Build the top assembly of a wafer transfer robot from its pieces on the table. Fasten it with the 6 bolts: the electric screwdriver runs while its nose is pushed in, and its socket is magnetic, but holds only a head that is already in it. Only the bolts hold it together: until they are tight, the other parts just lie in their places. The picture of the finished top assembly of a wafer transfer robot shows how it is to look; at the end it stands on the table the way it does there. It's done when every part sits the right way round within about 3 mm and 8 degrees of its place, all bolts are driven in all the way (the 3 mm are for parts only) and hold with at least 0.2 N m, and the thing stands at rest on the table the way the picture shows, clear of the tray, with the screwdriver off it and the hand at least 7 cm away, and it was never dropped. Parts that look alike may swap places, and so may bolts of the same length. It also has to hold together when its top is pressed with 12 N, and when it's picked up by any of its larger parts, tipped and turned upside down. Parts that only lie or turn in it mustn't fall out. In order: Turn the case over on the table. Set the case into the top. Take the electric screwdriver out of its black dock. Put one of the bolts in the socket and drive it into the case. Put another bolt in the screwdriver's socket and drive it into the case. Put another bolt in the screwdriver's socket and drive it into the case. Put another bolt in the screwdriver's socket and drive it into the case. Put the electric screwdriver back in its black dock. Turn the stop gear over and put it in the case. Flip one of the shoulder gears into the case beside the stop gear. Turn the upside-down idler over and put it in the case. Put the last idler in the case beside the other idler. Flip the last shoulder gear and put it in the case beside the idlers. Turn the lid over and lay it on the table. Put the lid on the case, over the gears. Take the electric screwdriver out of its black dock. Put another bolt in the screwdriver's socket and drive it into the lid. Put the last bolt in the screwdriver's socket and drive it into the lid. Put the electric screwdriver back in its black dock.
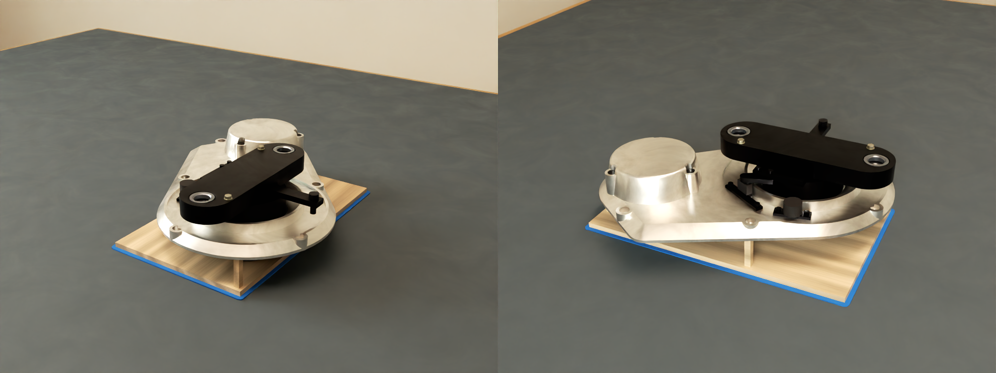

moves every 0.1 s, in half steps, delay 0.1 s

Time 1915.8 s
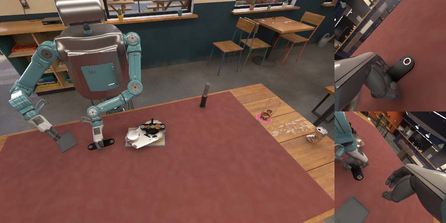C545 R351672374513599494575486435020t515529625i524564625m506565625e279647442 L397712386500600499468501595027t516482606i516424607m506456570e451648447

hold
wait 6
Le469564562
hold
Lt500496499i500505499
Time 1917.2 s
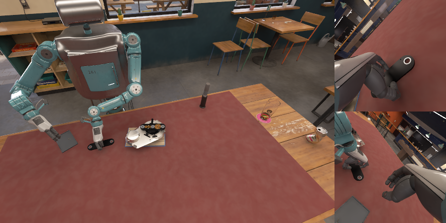C545 R351672374513599494575486435020t515529625i524564625m506565625e279646442 L397712386500600499468501595026t516481607i516424607m506456566e447656455

L500490498i501506498m500499498
L500484498e511486485
L500474498m500499499e514480481
L500470500e516478477
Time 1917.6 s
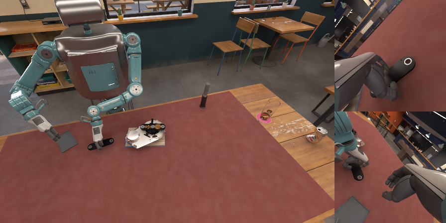C545 R351672374513599494575486435020t515529625i524564625m506565625e279647442 L397711386500600499468501595027t516481607i516424608m506455564e449655453

L498476500
hold
L500498500
hold
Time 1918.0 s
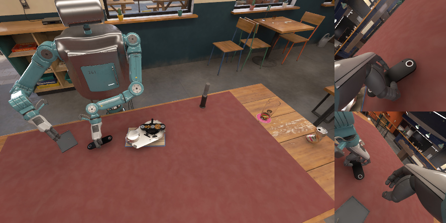C545 R351672374513599494575486435020t515529625i524564625m506565625e279647442 L397706386500600499468501595027t516481607i516425608m506455563e451652450

hold
hold
hold
hold
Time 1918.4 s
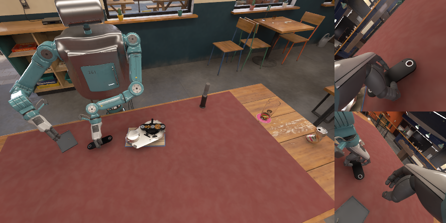C545 R351672374513599494575486435020t515529625i524564625m506565625e279647442 L397706386500600499468501595027t516481607i516425608m506455563e451652450

hold
hold
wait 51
L504488500
L508470503500502502500
